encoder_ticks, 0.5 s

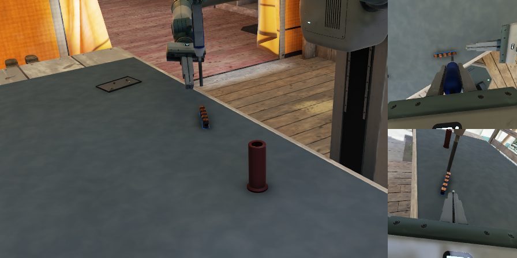R joints 71 60 -87 121 -100 25 -16, 586 -122 78, 37 77 -52, 92 -36 14, 2. L joints 105 11 -86 86 -75 97 52, 594 -33 241, 0 0 -100, -42 -91 1, 33. Torso joints 582. Base. Camera 1254 1118 573, -43 -80 -42, -86 50 -6
2854,2736,1064,3427,912,2332,1870,2,3245,2168,1064,3024,1190,3151,2635,33,582,0,0,2048

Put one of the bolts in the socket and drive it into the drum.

2720,2661,1142,3420,732,2236,2077,0,3244,2168,1063,3026,1189,3150,2637,23,585,0,0,2048
